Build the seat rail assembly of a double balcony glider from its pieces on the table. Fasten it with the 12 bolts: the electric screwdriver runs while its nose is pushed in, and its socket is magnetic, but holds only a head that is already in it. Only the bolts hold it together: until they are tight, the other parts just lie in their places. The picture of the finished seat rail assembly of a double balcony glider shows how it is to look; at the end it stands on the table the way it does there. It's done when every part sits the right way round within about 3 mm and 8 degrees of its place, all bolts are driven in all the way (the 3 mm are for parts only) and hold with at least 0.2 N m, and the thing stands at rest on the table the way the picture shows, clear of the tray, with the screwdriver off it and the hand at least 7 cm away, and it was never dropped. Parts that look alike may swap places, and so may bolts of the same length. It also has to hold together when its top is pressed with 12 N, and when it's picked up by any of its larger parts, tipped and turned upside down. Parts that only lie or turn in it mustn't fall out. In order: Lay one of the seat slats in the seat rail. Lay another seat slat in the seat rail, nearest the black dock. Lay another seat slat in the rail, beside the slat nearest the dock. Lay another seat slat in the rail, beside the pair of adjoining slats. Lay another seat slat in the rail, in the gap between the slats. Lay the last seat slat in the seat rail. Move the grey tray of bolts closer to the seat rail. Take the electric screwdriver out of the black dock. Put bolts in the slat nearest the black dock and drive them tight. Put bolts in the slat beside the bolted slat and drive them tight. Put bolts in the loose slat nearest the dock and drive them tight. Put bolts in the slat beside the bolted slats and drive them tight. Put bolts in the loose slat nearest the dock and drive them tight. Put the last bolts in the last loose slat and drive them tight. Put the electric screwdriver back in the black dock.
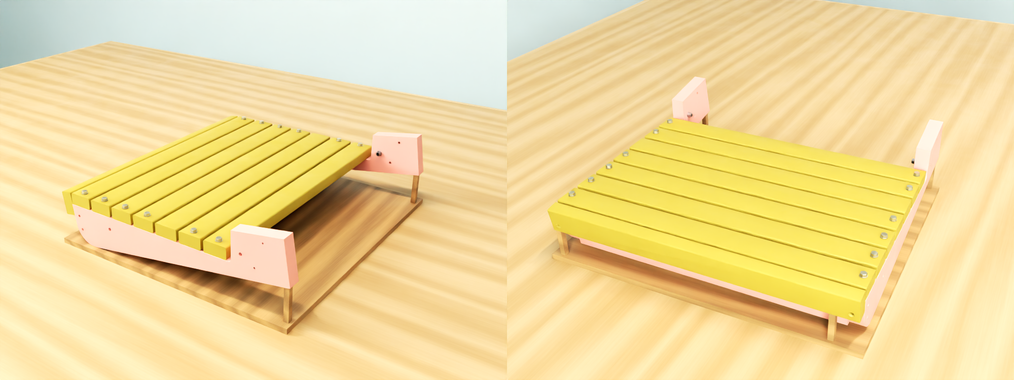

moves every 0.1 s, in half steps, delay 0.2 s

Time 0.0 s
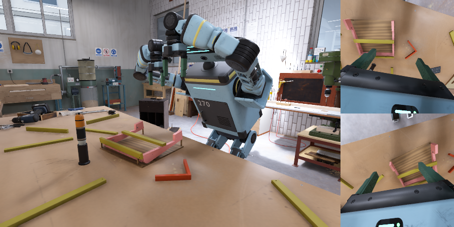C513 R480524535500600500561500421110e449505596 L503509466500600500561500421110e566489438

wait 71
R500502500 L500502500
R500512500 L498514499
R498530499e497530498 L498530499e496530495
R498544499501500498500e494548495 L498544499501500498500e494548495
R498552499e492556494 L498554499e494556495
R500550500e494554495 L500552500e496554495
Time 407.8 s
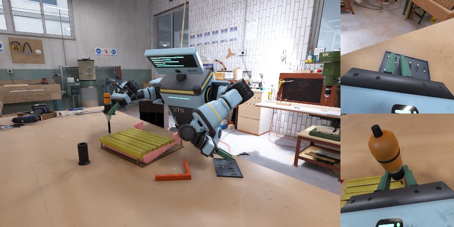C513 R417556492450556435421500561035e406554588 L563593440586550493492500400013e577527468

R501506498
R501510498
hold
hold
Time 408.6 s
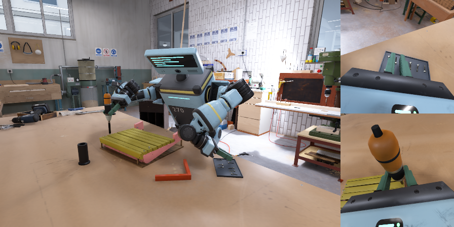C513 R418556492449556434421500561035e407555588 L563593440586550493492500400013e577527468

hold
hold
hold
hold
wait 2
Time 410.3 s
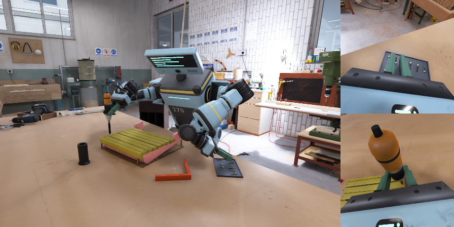C513 R418556492450556435421500561035e407555587 L563593440586550493492500400013e577527468

R498500493
R499498494
R502498497
R504498498
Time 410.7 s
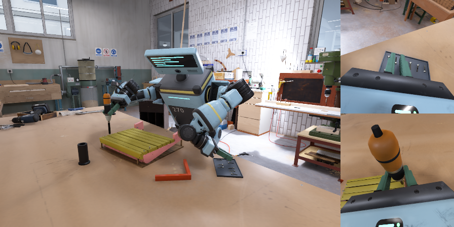C513 R418556491450557435421500561035e407554587 L563593440586550493492500400013e577527468

R504498501
hold
R503498502
R502500504
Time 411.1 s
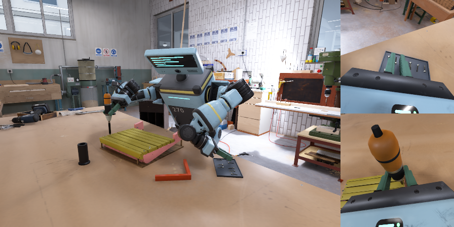C513 R418556491449557435421499561035e407554587 L562593440586550493492500400013e577527468

R499500504
R498500503
R496500502
R497500500
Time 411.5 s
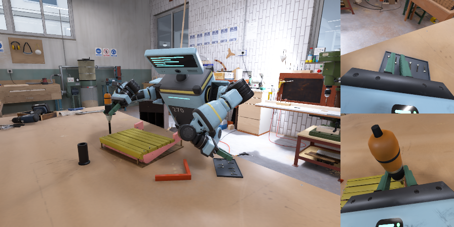C513 R418556492450556434421500561035e407555587 L563593440586550493492500400013e577527468

R498502499
R497502498
R498500496
R501500496
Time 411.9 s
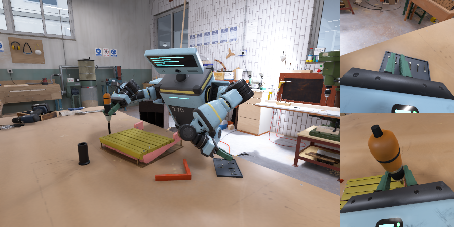C513 R418556491450557434421500561035e407555588 L563593440586550493492500400013e577527468

hold
R503500500
hold
R504500501
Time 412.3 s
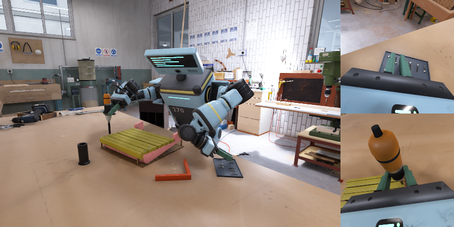C513 R418556491450557435421500561035e407555587 L563593440586550493492500400013e577527468

R503500502
R500500503
R498500503
R497500500
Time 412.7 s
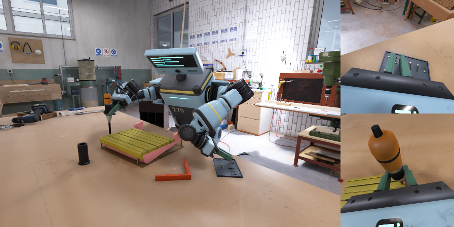C513 R418556491449556434421500561035e407555587 L563593440586550493492500400013e577527468

R497500498
hold
R500500497
hold
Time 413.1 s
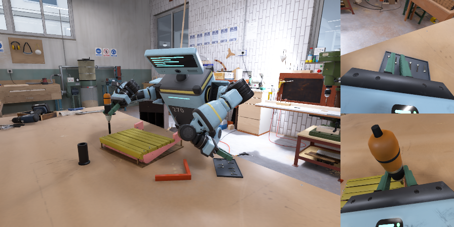C513 R418556491450557435421500561035e407555587 L563593440586550493492500400013e577527468

R501500498
R503500500
hold
R502500501
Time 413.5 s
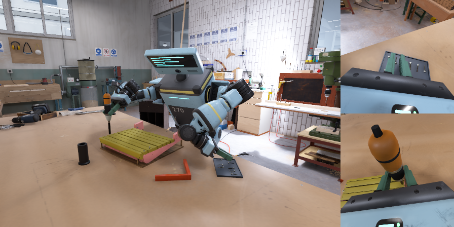C513 R418556491450557435421500561035e407555587 L563593440586550493492500400013e577527468

R499500502
hold
R497500500
R498500499
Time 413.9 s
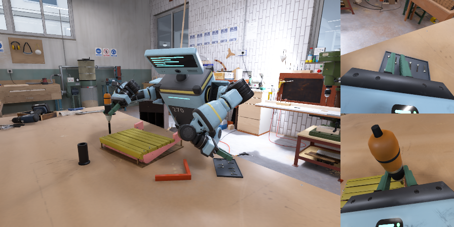C513 R418556491450556435421500561035e407555587 L563593440586550493492500400013e577527468

hold
R501500498
hold
hold
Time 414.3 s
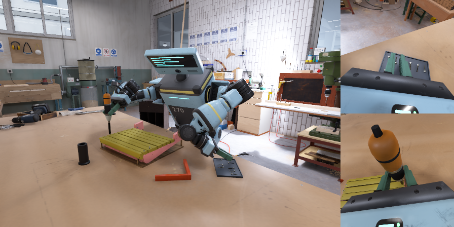C513 R418556491450557435421500561035e407555587 L563593440586550493492500400013e577527468

hold
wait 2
Re533574477
hold
R499508502
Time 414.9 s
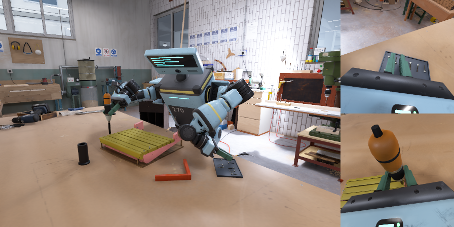C513 R418556491450556434420500560035e409561585 L563593440586550493492500400013e577526468

R499508502
hold
hold
hold
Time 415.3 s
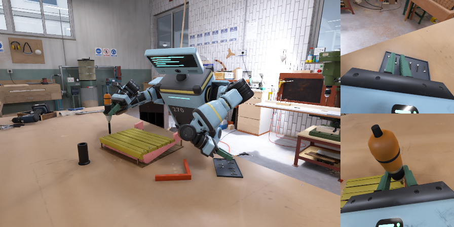C513 R418557491450556434421500561035e411564585 L563593440586550493492500400013e577526468

R500506497
R500508497
hold
hold
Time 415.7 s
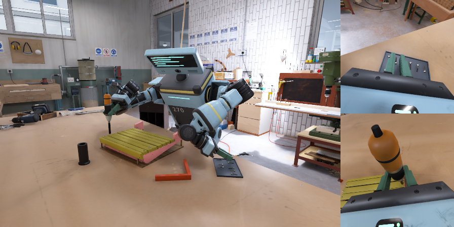C513 R418557491450556435421500561035e411564585 L563593440586550493492500400013e577527468

hold
hold
R500508500
hold
